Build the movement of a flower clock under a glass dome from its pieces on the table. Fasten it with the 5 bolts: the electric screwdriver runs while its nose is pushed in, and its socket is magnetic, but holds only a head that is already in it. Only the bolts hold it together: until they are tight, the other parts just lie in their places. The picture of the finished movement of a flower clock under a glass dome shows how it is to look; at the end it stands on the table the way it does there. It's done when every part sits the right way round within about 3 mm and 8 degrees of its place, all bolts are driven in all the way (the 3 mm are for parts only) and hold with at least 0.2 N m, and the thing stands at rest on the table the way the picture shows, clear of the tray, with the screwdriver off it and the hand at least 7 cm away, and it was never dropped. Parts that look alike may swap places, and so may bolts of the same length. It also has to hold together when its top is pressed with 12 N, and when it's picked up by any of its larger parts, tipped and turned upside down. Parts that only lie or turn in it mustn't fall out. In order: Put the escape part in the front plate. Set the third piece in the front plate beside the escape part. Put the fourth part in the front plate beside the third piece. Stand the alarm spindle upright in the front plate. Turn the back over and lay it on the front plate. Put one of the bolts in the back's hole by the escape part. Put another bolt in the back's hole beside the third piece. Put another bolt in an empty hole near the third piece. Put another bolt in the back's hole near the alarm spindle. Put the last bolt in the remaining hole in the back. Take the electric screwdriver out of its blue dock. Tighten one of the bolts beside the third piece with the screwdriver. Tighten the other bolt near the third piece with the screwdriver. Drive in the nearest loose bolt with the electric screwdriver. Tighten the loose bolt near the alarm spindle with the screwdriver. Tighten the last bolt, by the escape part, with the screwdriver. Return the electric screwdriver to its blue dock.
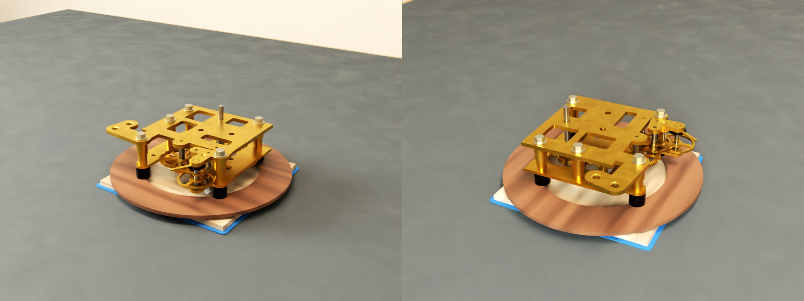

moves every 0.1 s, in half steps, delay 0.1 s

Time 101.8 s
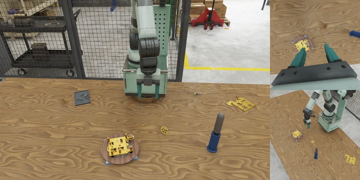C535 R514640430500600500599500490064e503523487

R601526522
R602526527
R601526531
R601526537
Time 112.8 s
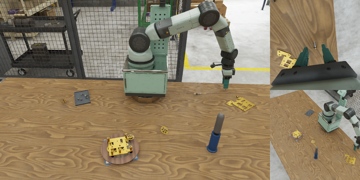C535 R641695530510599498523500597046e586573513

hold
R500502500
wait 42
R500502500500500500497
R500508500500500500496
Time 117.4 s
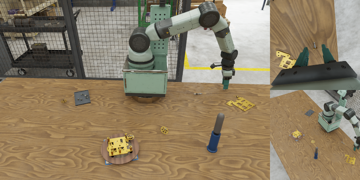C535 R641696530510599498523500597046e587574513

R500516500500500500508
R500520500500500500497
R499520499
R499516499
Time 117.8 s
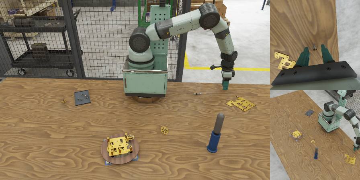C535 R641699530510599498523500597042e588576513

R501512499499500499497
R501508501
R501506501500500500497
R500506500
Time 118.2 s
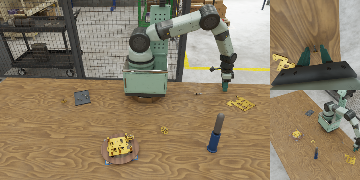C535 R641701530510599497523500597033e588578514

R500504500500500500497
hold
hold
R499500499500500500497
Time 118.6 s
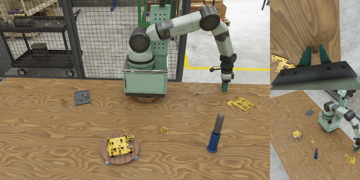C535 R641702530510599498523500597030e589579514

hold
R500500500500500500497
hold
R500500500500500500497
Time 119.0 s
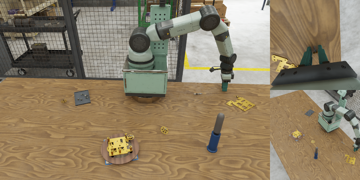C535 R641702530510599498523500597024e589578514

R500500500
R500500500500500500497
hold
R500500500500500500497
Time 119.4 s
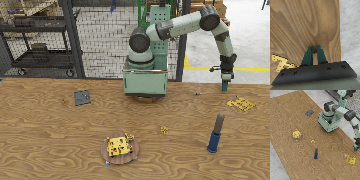C535 R641702530510599498523500597019e589578514

hold
hold
R500500500500500500496
R500500500500500500508
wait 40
R500498500
R500492500
R500482500
R494472494501500504500
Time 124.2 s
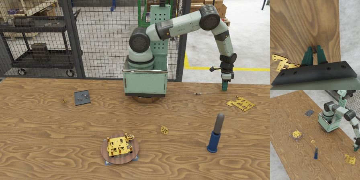C535 R641700530510599498523500597019e588577514

R486464486502500510500
R473468471503498517500
R458478460505498524500
R448484447506496531500
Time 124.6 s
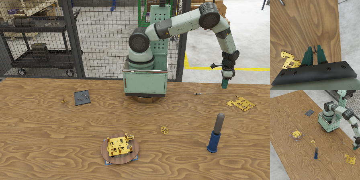C535 R635694524499600500522501598019e586574506

R444486443506496537500
R442490439506496537500
R440492436506498537500
R437494436506498540500
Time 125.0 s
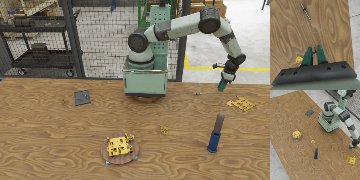C535 R623692512474596504519501598019e583577494

R438494437506496540500e494534455
R440494436505496538500
R441494437506496537500
R441496437506496537500
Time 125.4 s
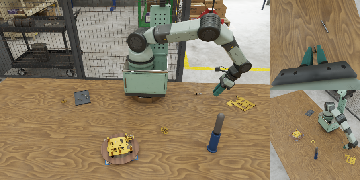C535 R611690498449586507516501599019e582584485

R441498437505496538500
R442498436505496538500
R441500437506496537500
R445502441505496535500
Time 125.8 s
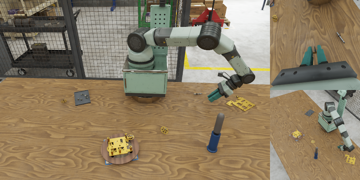C535 R598690485428569509513501599019e582593480

R452506446505496532500
R460514455505498527500
R468520467503498520500
R478526476500498514500
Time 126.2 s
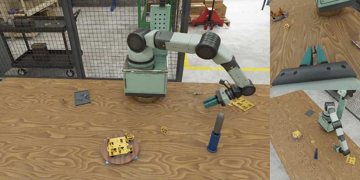C535 R590692476416553510511500599019e582604477

R490528487502498507500
R496524496
R500518500
R501512501
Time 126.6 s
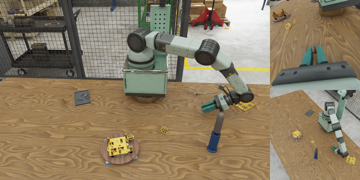C535 R588697474414550509511499599019e582610478

R500508500
R500504500
hold
hold
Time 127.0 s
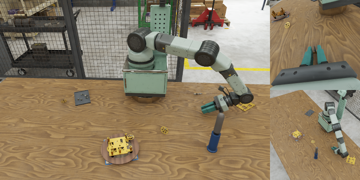C535 R588698474414550509510499599019e582611478

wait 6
R500502500
R500504500
R500504500499500501500
R501504499
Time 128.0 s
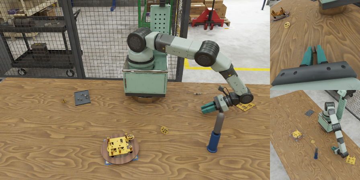C535 R588699474414550509510499599019e582611478

R500504500
R500504500
hold
R500502500
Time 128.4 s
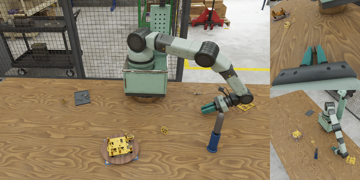C535 R589699474414550509510500599019e582612479

hold
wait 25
R500500500500500500525
hold
hold
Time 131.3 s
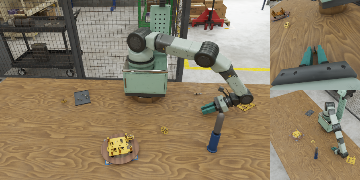C535 R589699474414550509510500599035e582613479

hold
hold
hold
R500496500
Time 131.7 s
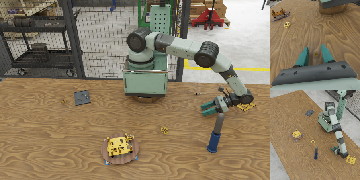C535 R589700474414550509510500599044e582613479

R500488500
R500480500500500497500
R503470500498500493500
R508470500498500487500
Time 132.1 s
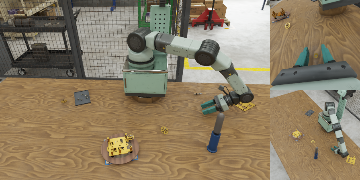C535 R588697474414551509510500599044e582610478

R511480500498500482500
R514492500497500475500
R518498498497500469500
R521502498497500466505
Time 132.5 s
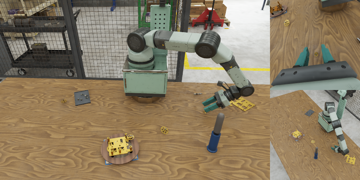C535 R592693474425566507510500599044e580596475

R523504497497500463500e474444478
R521506495497500463500
R521506498497500463500
R521508498497500463497
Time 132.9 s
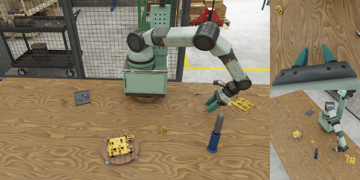C535 R596694474445583505510500599049e574585472

R523508497497502463500
R524508495497500463500
R524506495497500463500
R523506497497500463500
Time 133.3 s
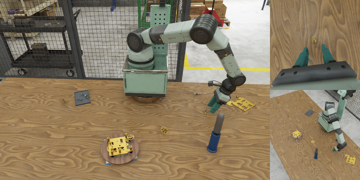C535 R601696473469595503510500599046e569576469

R521506498497500466500
R521506498497500469500
R518504498497500472500
R514504500498500476500
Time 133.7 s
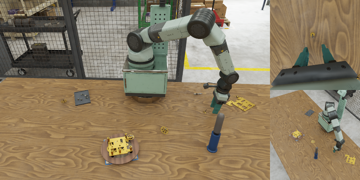C535 R605697472488599501511500599046e567571469

R511504500498500482500
R510506498498500487500
R507506498498500490500
R503506500498500493500
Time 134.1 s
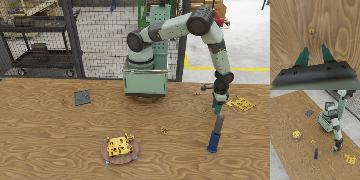C535 R607699472502600500511500599046e566569471

R501506499
R501506499
R500504500
hold
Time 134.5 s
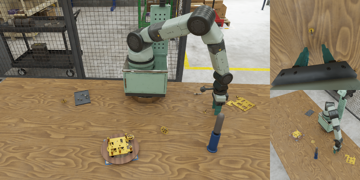C535 R608700472503600499511500599046e567569471

hold
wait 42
R500500500500496500500
R499500501500494503500
R496498501499490504500
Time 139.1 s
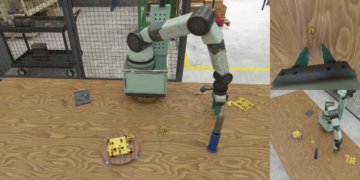C535 R607700472502600499508501600046e567569471

R496496501499484507500
R494496500497478509500
R494496500497474511500
R493494502497472514500
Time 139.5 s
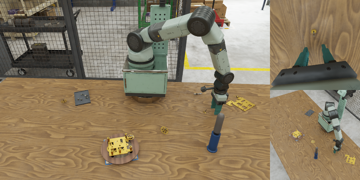C535 R606699472497600498494502600046e567570471

R490494502499468516500
R489494503499466516500
R490494504502466516500
R493492504503466517500
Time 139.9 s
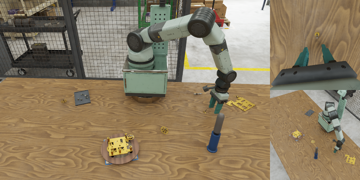C535 R604697473486599495470501595046e568571470

R492492503504466515500
R492492503504466515500
R492494503507466515500
R490494504510466515500
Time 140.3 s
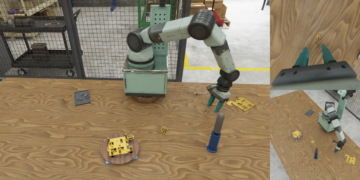C535 R602696474476597494448492585046e568574469

R492492503510466515500
R492492503510466515500
R492494503512466514500
R492494503513468513500
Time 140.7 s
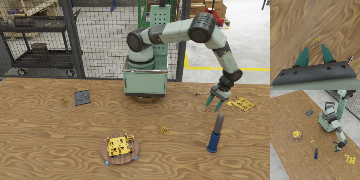C535 R601694474469595495432481571046e568576468

R492494506516468512500
R492494506516470512500e496518485
R493494504514472511500
R493496502514474508500
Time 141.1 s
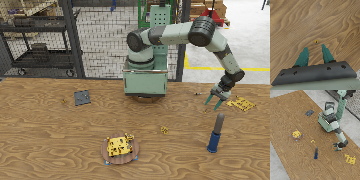C535 R599693475460592497419467549046e567580465

R494498503513478507500
R494500503511482505500
R494500503507486504500
R496502501506490503500
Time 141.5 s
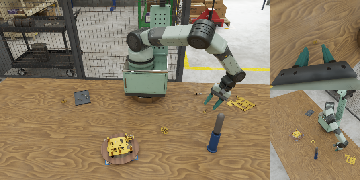C535 R598693476457590499415460535046e567582463

R496502501504494501500
R496506499
R496506499501498501500
R497504500
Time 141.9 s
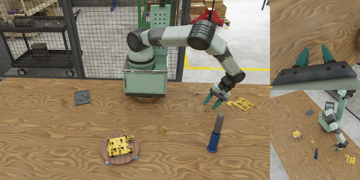C535 R597693476456590499414459531046e567582463

hold
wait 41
R499504501500500500497
R497510500500502500496
R493516499500502500508
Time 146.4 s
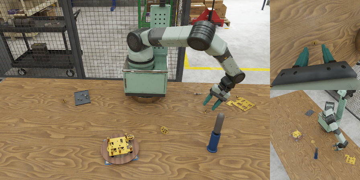C535 R596694476456590499414458531044e567584463

R493518499499500499497
R492518500
R493514502
R494510500500500500497
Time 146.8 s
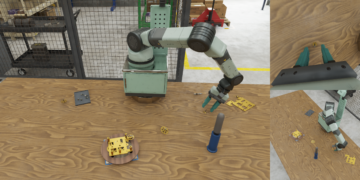C535 R595698476456590499414459531039e567585462

R496508499
R497506500500500500497
R497504500
R500504500500500500497
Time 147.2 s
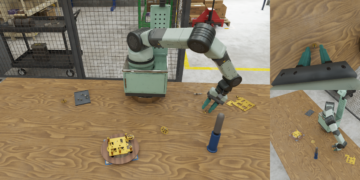C535 R594699476456590499414459531032e567586462

R500502500
R500500500500500500497
hold
R500500500500500500497
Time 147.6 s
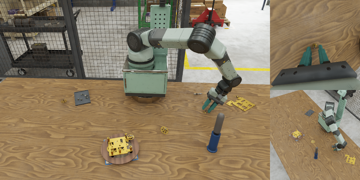C535 R594700476456590499414459531026e567586462

hold
R500500500500500500497
hold
R500500500500500500497
